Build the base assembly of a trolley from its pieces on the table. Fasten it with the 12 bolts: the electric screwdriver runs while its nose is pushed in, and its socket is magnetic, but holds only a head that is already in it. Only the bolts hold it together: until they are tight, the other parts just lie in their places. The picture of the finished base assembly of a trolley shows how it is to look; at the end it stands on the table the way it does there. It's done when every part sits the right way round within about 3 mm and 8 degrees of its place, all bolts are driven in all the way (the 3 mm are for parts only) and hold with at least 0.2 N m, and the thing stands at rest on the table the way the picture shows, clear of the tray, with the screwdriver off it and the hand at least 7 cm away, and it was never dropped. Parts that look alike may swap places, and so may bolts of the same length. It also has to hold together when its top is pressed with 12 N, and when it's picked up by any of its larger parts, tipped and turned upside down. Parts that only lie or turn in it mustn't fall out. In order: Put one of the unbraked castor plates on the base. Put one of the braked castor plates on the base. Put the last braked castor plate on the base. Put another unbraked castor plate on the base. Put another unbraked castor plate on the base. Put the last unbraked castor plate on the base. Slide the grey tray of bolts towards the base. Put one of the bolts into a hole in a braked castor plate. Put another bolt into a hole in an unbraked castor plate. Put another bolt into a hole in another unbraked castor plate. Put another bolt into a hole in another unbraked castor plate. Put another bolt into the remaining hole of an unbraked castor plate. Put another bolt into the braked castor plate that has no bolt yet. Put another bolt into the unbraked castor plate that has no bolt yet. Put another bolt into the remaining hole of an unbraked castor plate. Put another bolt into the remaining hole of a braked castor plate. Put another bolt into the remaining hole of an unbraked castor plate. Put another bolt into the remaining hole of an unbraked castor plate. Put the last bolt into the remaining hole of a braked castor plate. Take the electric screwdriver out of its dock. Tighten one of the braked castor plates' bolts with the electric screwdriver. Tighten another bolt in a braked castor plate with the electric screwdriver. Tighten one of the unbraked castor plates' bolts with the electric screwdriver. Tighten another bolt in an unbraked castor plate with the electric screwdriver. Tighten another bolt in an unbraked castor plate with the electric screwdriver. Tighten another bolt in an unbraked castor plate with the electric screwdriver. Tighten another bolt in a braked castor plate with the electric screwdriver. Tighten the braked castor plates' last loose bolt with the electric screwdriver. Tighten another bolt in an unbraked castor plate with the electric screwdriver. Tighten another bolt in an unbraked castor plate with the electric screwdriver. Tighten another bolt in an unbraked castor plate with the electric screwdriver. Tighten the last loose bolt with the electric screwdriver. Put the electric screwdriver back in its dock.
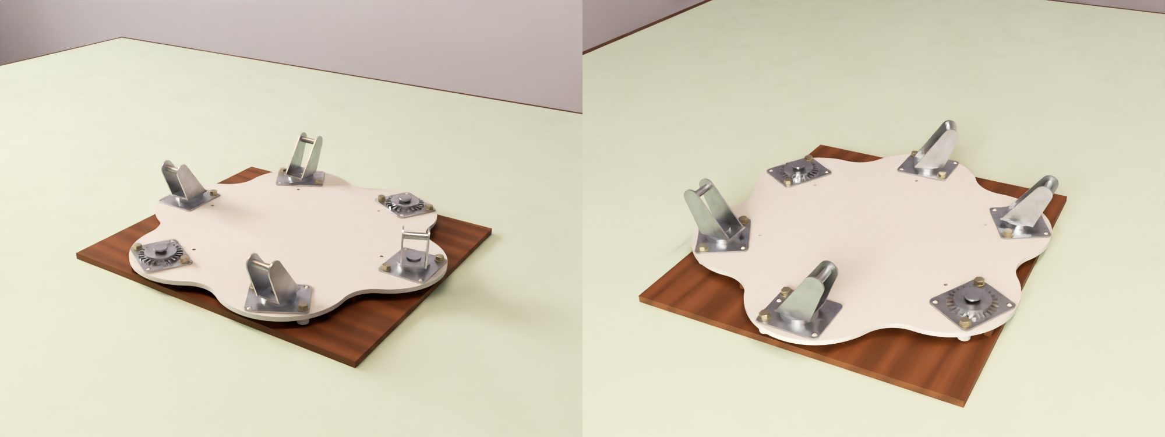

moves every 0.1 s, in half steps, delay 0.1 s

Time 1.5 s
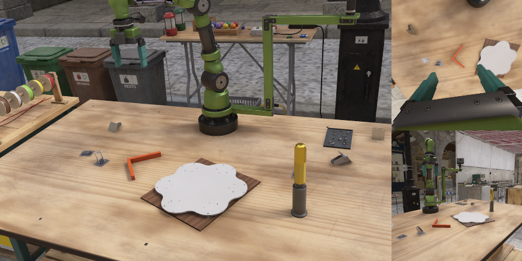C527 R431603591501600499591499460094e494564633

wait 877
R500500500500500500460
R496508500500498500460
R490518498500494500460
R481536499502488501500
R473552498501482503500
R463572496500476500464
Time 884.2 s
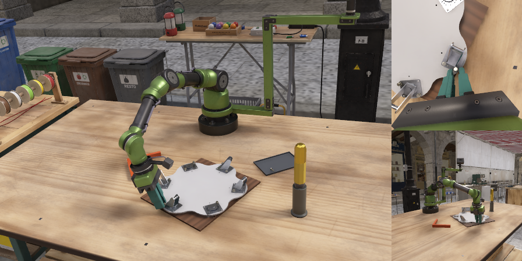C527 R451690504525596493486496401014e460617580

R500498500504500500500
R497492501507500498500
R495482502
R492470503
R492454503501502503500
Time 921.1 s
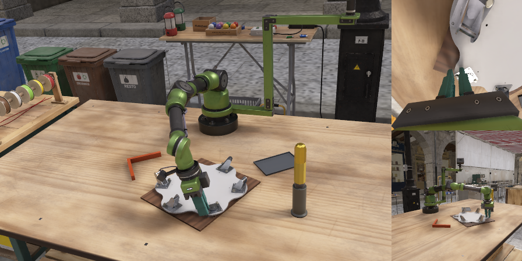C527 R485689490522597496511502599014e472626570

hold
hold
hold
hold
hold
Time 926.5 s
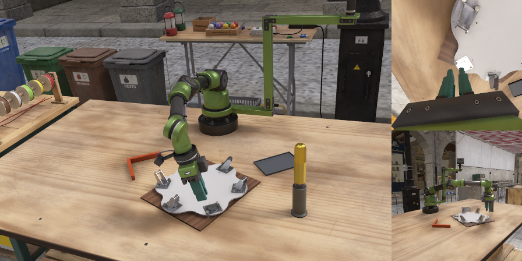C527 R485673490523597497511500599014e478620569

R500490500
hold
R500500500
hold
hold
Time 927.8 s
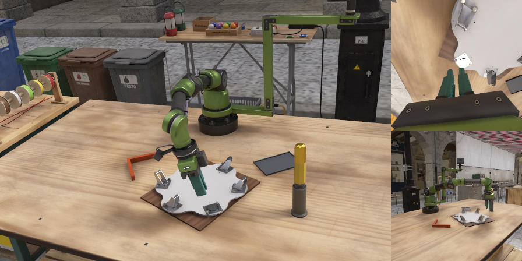C527 R485671490522597497511500599014e481618569

Re516492498
Re523490496
Re527488496
Re527488496
Re527488496
Re527488496
Re527488496
Re527488496
Re527488496
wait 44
R502498501
R509494499501504498500
R520486499501512498500
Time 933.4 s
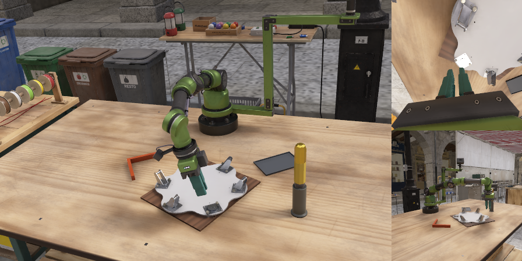C527 R486671490523597497512500599014e481618569

R537474497500520496500
R552460494497528492534
R564450495495538490500
R575440495496544488500
R581436495494548487500
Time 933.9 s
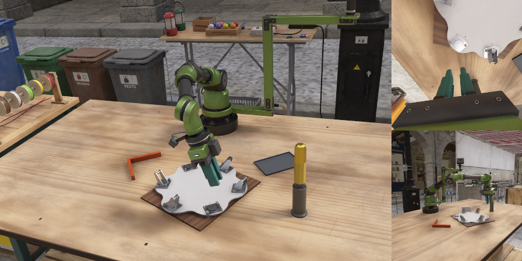C527 R500660489528595488540500592034e482606574

R583436496494548489500
R583436496494548489500
R586438495491548490500
R584438494491548490500
R584440494491548490500
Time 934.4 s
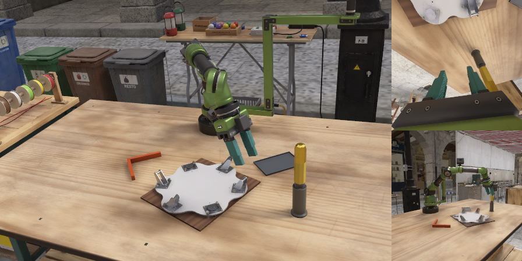C527 R523643488527591469576500565048e490592581

R582446493488548491500
R582456493488548493500
R582470493489548496500
R582482493489546496500e562492505
R573494494489540496500
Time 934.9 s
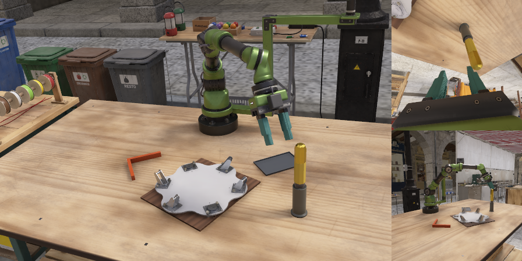C527 R545633486513586451596500527048e505585586

R558502495491534496500
R543504495492524499500
R526502495496514500500
R511502498498506499500
hold
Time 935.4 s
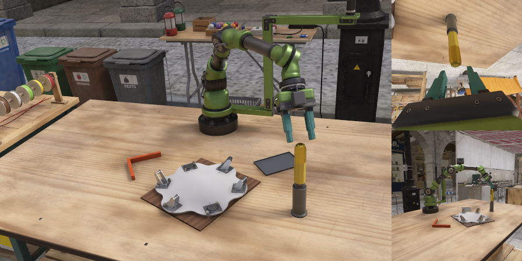C527 R555633485504583444600500508048e515587585

R500500500
hold
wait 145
R500502500
R500510500
R500524500
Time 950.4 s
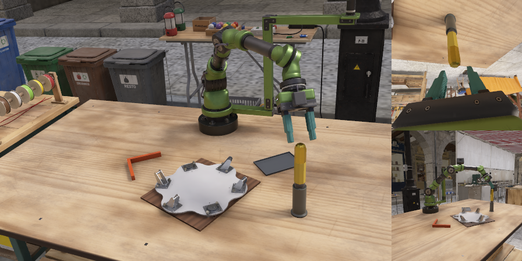C527 R555634485504583444600500508048e515587585

R500540500
R500554500
R500562500
R500562500
R499554502
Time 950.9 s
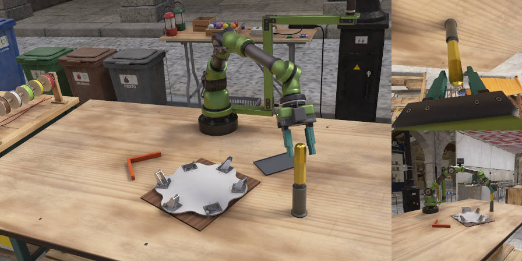C527 R555648485504583444600500507048e514588584

R499542502
R499526502
R499514502
R498504499
hold
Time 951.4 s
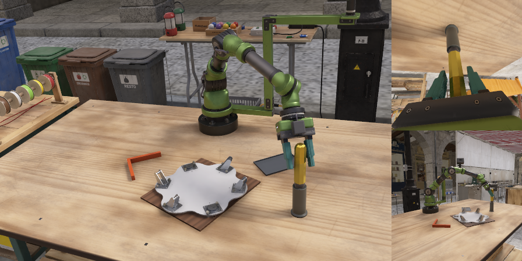C527 R554655485504583444600500507048e514589583

R500500500502500501460
R500500500500500500460
R502500501500500500460
hold
R500500500500500500460
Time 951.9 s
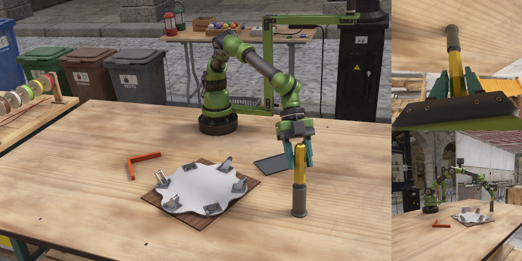C527 R554655485504583444600500507034e514589583

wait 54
R500498500
R500496500
R501488498
R501476498
R501462498
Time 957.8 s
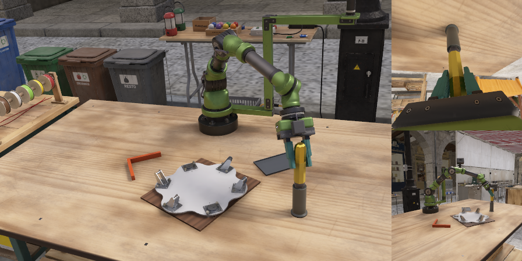C527 R554653485504583444600500507034e514589583

R502448501
R502434501
R502422501
R498418499
R491420501
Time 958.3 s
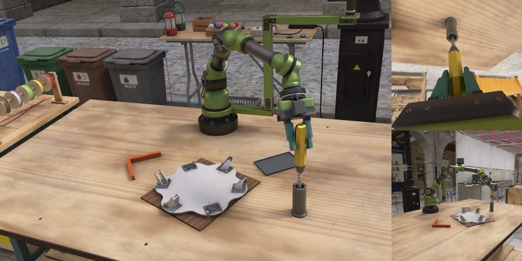C527 R554635485504583445600500508034e515587585

R480430503
R461450506500502500500
R443472510500506500500
R423492517500508500500e452470529
R408508522500508500500
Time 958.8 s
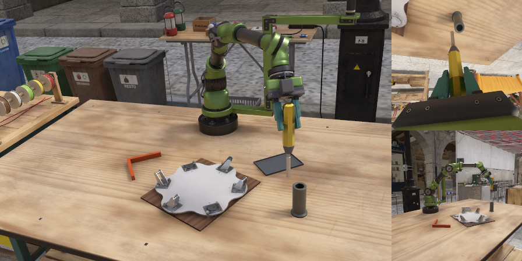C527 R542624487503583444600500504034e509581590

R396518524500508500500
R396522524500508500500
R396524524502508501500
R397526522502508501500
R400528521502508501500
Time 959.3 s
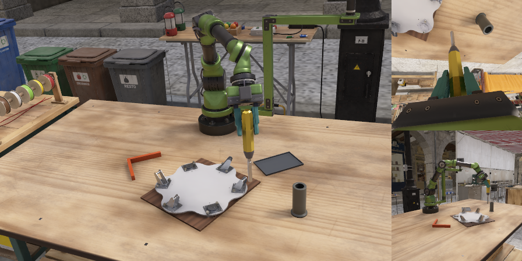C527 R514631493499583444600500497034e497574600

R407532519500508500500
R423540517499508502500
R439544513499508502500
R460544508
R476540506
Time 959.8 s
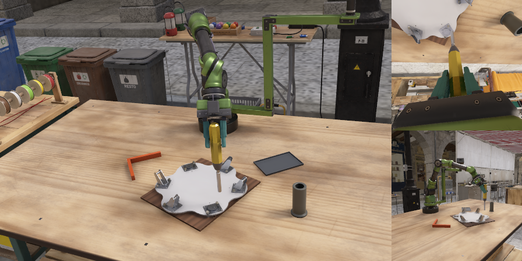C527 R495641497494583444600501491034e491573604

R490532503
R497520501
R500508500502500501500
hold
hold
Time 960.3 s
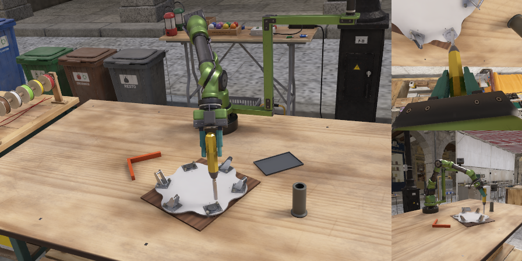C527 R494647497494583445600501491034e491574603

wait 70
R500500500
R501506498
R503512497
R503512499
R500510500
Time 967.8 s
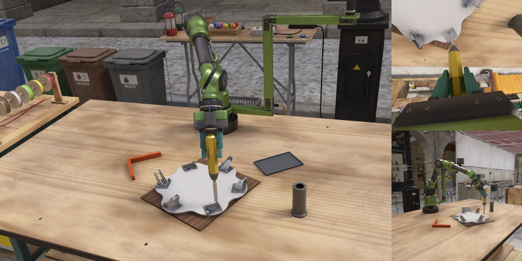C527 R495649497494583445600501491034e491575601

R498510499
R500510500
R499512502
hold
R499510502
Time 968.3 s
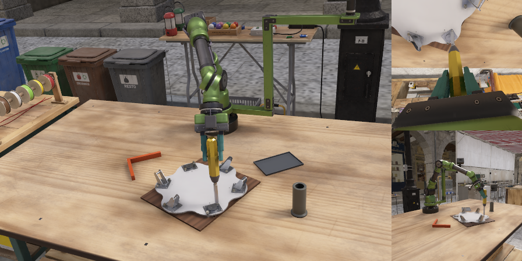C527 R495650497494583445600501491034e491575601

R500510504
hold
R500510504
hold
R501512503
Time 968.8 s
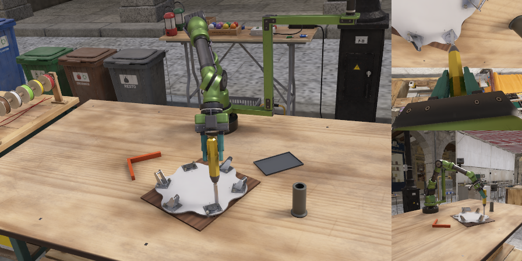C527 R495650497494583444600501491034e491574602

hold
hold
R499512502
hold
R499512502
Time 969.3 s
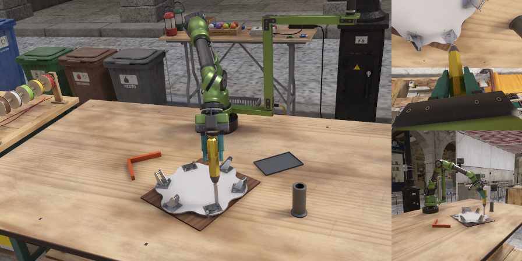C527 R495650497494583444600501491034e491574602

R499512502
hold
hold
R499512502
hold
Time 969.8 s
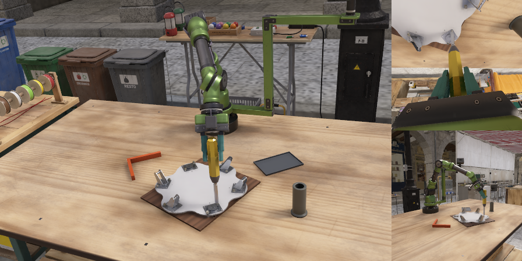C527 R495650497494583444600501491034e491575601

hold
R498510499
hold
R498510499
hold
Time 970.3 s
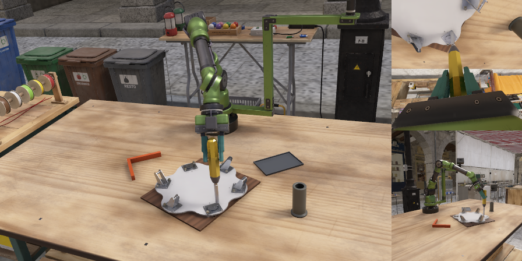C527 R495651497494584445600501491034e491575601

R497510501
R497510501498502499500
hold
R498510499
hold
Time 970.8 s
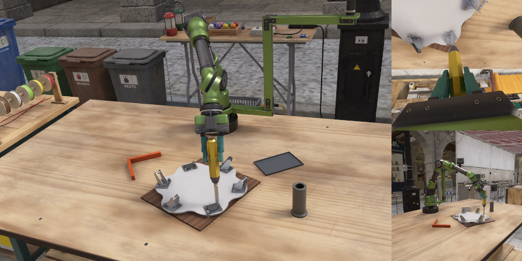C527 R495651498494583445599500490034e491575601

hold
R500510500
hold
R498510499
R498510499
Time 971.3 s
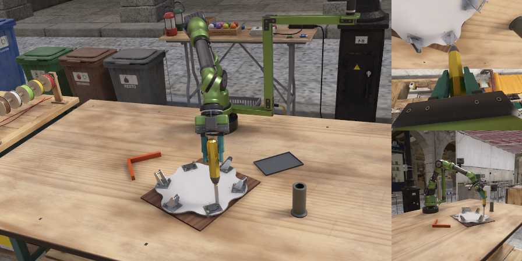C527 R495651498494583445599501490034e491575601

hold
R500512500
hold
hold
hold
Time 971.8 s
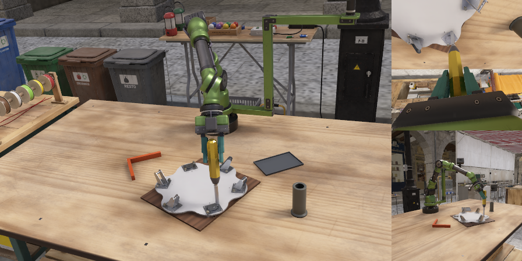C527 R495652498494583445599501490034e491575601

hold
hold
hold
hold
hold
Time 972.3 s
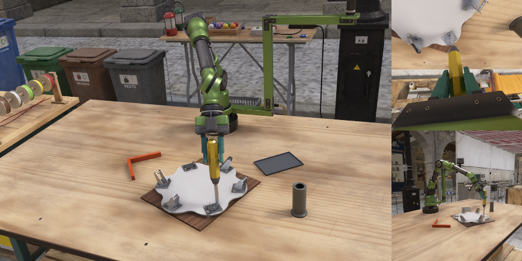C527 R495652498494583445599501490034e491575601

hold
hold
R498510499
hold
R498510499
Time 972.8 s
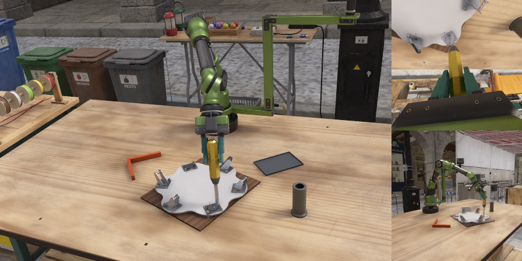C527 R495652498494583445600501491034e491575601

hold
hold
hold
hold
hold
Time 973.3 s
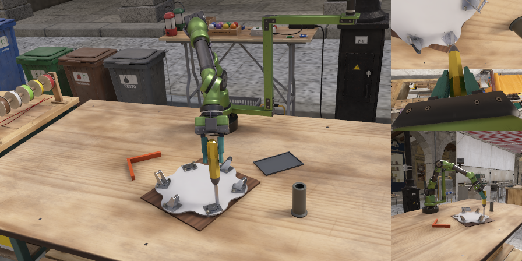C527 R495652498494583445600500490034e491575601

hold
hold
hold
hold
hold
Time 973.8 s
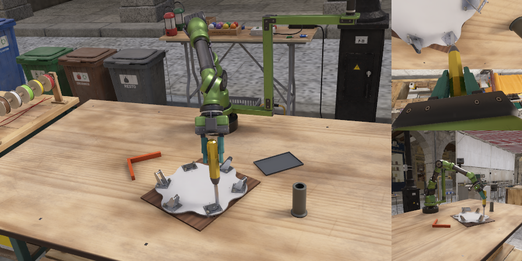C527 R495652498494583445599500490034e491575601

hold
hold
hold
hold
hold
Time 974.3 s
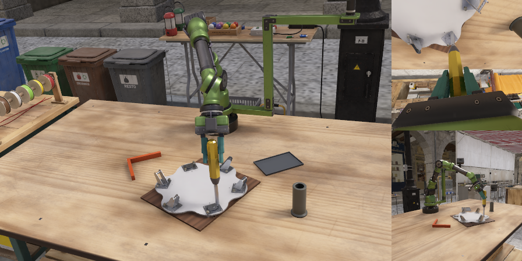C527 R495652498494583445599500490034e491575601

hold
hold
hold
hold
hold
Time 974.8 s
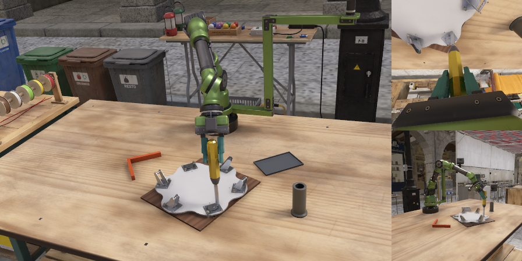C527 R495652498494583445599500490034e491575601

hold
hold
hold
hold
hold
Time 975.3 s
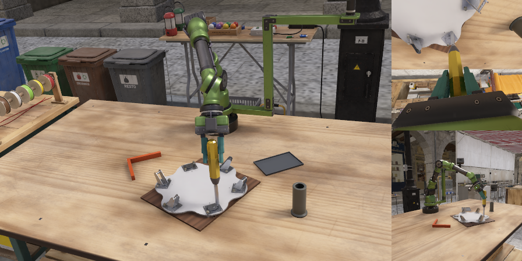C527 R495652498494583445599500490034e491575601

hold
hold
hold
hold
hold
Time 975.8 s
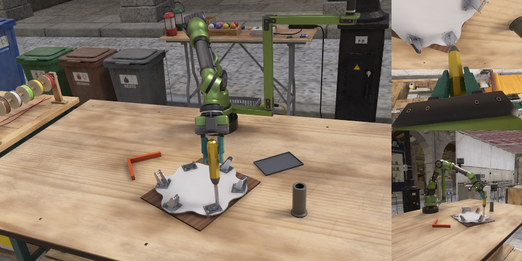C527 R495652498494583445599500490034e491575601

hold
hold
hold
hold
hold
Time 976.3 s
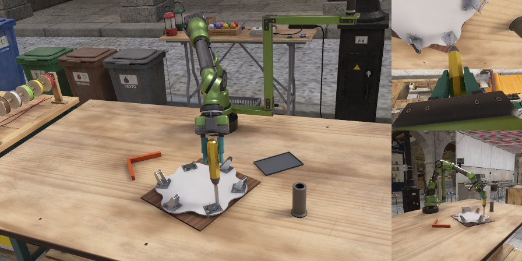C527 R495652498494583445599500490034e491575601

hold
hold
hold
hold
hold
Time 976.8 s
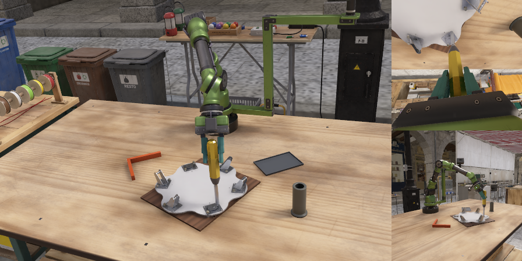C527 R495652498494583445599500490034e491575601

hold
hold
hold
hold
hold
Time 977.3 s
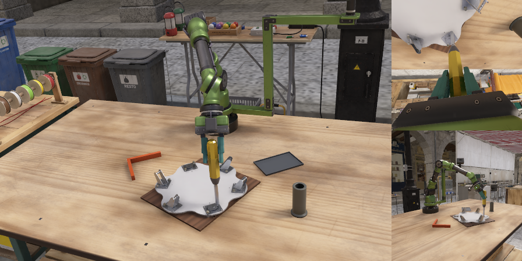C527 R495652498494583445599500490034e491575601

hold
hold
hold
hold
hold
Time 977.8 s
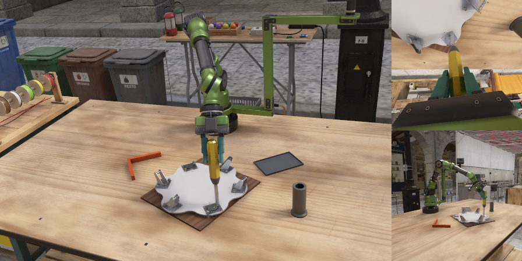C527 R495652498494583445599500490034e491575601

hold
hold
hold
hold
hold
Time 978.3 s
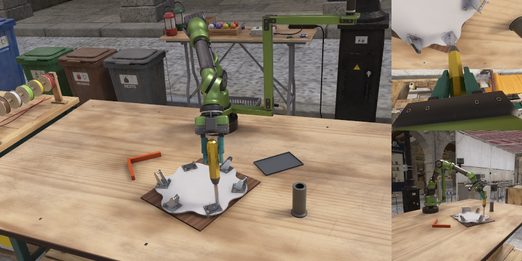C527 R495652498494583445599500490034e491575601

hold
hold
hold
hold
hold
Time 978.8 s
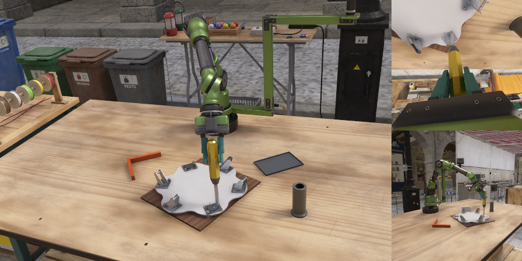C527 R495652498494583445599500490034e491575601

hold
R498506499
R498500499
R498490499
R497482497
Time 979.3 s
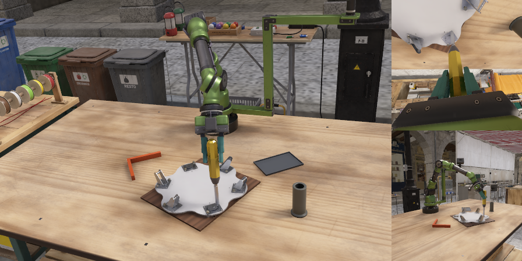C527 R495651498494583445599500490034e491575601

R493474491
R486468482
R477478472498502499500
R473488466498504499500
R473498466
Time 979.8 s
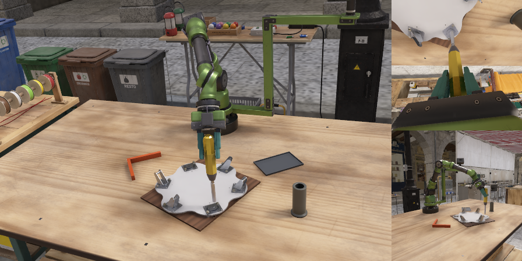C527 R491646493494583445599500489034e489577598

R479502472497502501500
R483502483
R493502491500502500500
hold
hold
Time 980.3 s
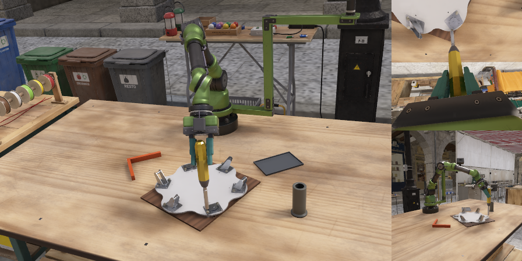C527 R487647487493583445599500487034e488580595

R500498500
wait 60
R500500500
R500506500
R500514500
R500516500
R500516500
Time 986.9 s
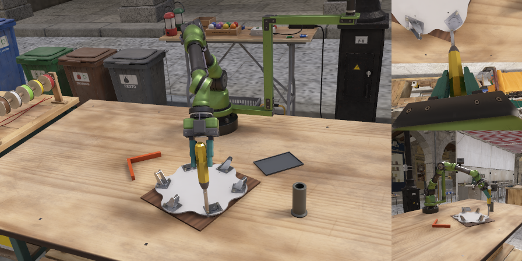C527 R487649487493583445599500487034e488580594

R500514500
R500510500
hold
R498508499
hold
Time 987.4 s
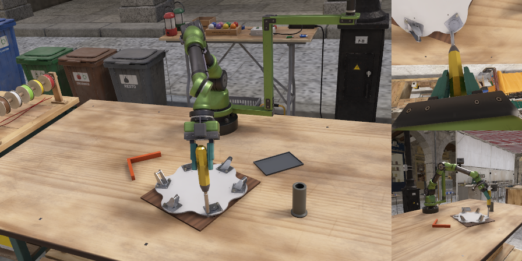C527 R487651487493583445599500487034e488581594

R499510502
hold
hold
R500510500
hold
